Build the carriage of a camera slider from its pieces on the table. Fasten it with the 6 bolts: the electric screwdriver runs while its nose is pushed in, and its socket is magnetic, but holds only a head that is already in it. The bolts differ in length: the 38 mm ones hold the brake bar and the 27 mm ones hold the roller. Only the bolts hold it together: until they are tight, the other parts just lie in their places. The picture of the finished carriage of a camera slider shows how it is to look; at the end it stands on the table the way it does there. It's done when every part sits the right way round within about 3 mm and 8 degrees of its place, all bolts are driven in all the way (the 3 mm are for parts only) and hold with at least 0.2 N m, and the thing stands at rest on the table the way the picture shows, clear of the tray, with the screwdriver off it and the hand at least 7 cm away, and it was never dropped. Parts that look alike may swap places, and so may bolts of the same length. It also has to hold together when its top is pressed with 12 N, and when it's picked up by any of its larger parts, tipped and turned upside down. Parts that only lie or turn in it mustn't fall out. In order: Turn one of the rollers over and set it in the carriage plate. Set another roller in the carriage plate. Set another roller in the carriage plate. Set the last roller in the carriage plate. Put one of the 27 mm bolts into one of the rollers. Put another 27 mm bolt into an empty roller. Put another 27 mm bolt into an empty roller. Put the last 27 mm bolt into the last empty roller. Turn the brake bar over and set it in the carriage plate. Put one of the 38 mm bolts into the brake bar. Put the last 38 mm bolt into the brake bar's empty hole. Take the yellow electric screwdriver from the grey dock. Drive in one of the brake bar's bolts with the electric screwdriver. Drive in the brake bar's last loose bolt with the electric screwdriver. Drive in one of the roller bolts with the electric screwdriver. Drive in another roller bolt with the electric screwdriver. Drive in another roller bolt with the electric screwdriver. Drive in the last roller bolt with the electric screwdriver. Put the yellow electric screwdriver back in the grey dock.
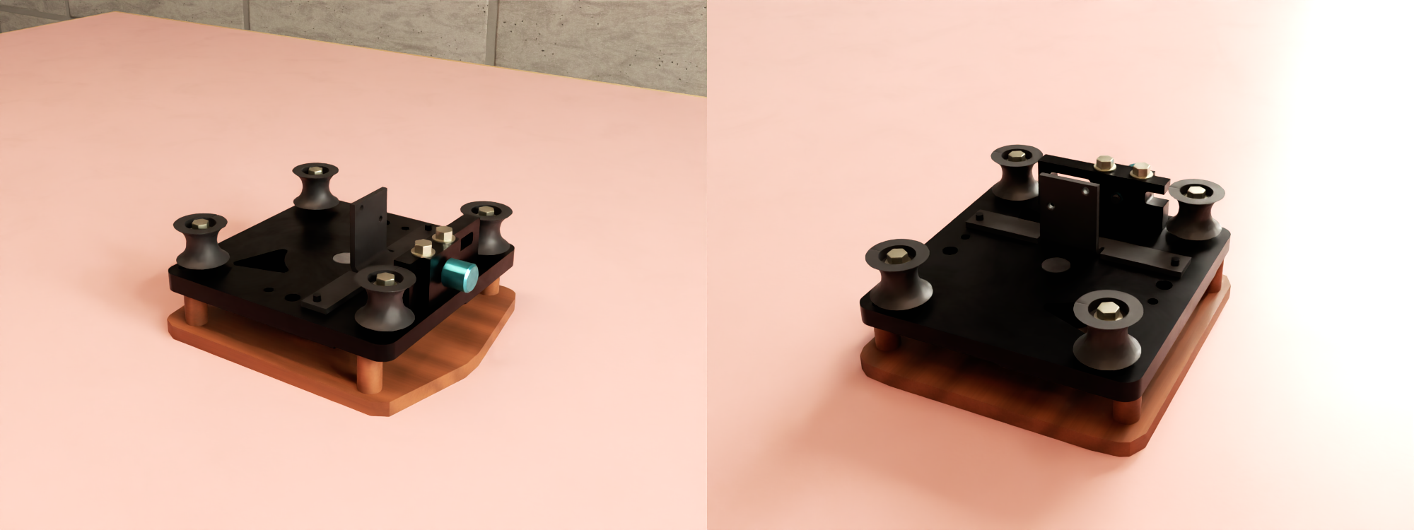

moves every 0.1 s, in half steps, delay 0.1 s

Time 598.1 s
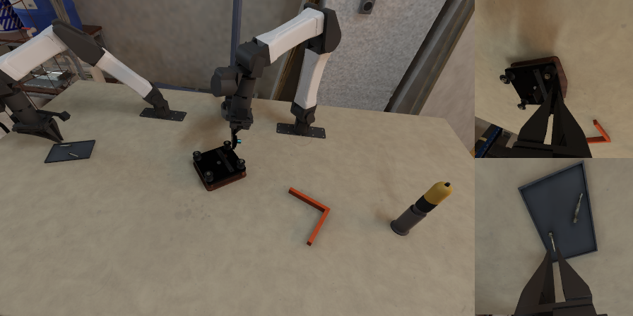C546 R339647408500600498507498400011 L499628401485598484599516505008

L512508478495440474500
L500508471490444480500
L493516471489452484500
L498540480490464486500
L507560489494474485500
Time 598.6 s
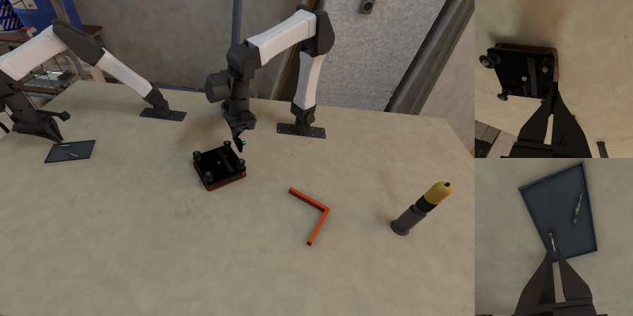C546 R339647408500600498507498400011 L500630398503598481594504533008

L514566498498482486500
L518566505
L514554506501494489500
hold
hold
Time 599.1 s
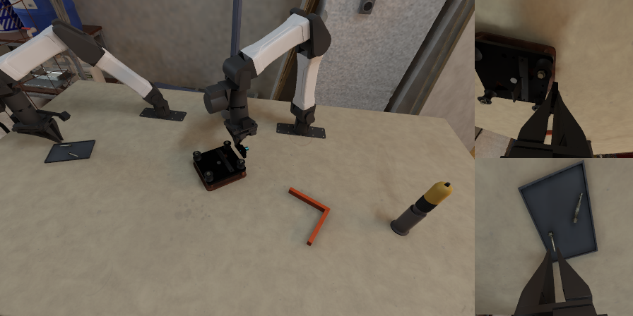C546 R339647408500600498507498400011 L502638398511598481590498543008

hold
hold
hold
hold
hold
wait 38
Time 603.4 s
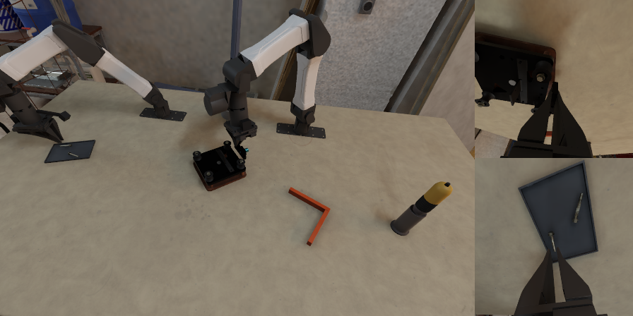C546 R339647408500600498507498400011 L502639398511597480590498543008

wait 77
R497520505 L498508499499498498500
R497534497502502499500 L491504497500498500500
R498546492502504501500 L484502496502498501500
R500556494 L480502496
R505560496504504499500 L476500495
R504556501505504496500 L471498492
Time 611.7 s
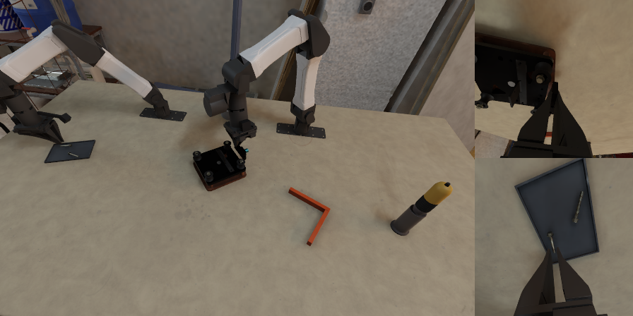C546 R339649408499600498507498400011 L502640398512598481590498543008

R504546501 L471496492
L471498492
R502528501 L473500493
L476502495
L476502495
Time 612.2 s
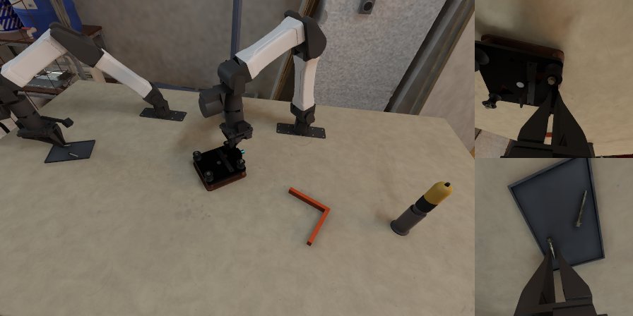C546 R339653408499600498506498400011 L498639396511598481590499543008

L478502496501500502500
L480502496
hold
hold
hold
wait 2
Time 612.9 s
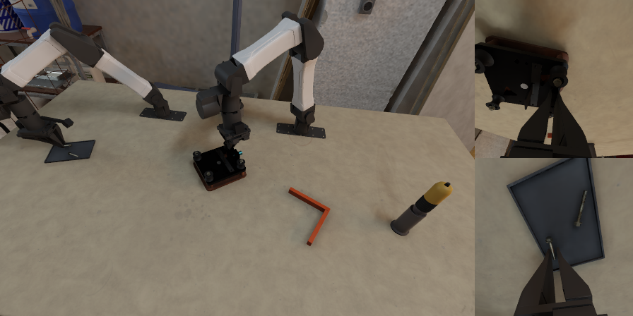C546 R339653408499600498506498400011 L496640395511598481590499543008

hold
hold
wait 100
R503520503503502497496 L492506500
L499514504504502499500
R504520505506502498493 L502518506503502497500
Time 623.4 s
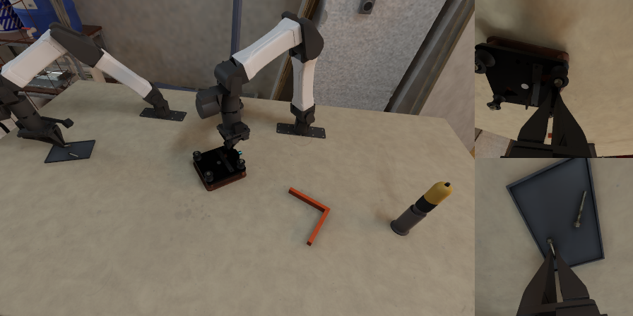C546 R339653408499600498506498400004 L496640395511598481590499543008

L504522507505504496500
L505522509
L505524509
hold
L502522508
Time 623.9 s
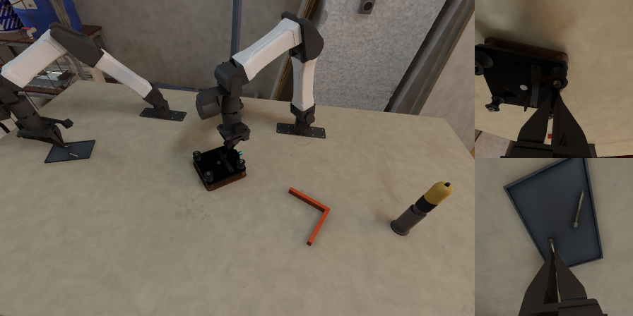C546 R339653407499600498505498400003 L497640395511598481590498543008

hold
L502522506
L502522506
L502522506
L504522507
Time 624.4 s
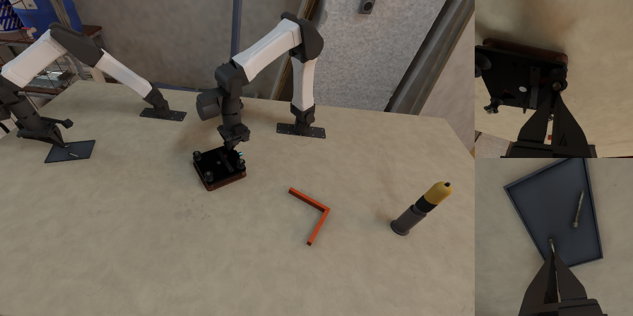C546 R339653407499600498505498400003 L497641396511598481590498543008

hold
hold
hold
hold
hold
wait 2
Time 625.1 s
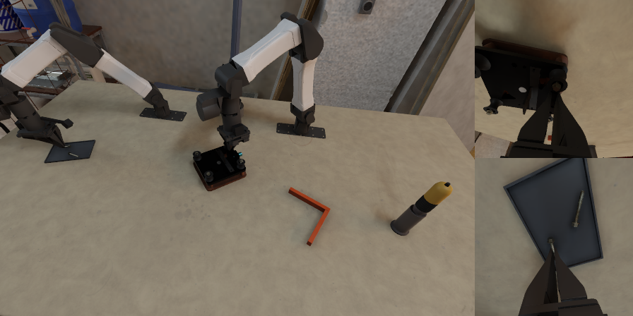C546 R339653407499600498505498400003 L496642396511598481590498543008

hold
hold
hold
hold
hold
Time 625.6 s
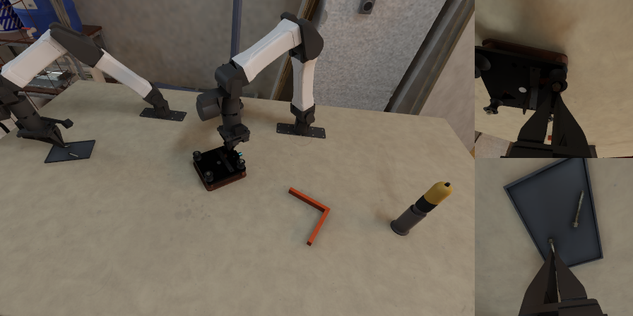C546 R339653407499600498505498400003 L496642396511598481590498543008

hold
hold
hold
hold
hold
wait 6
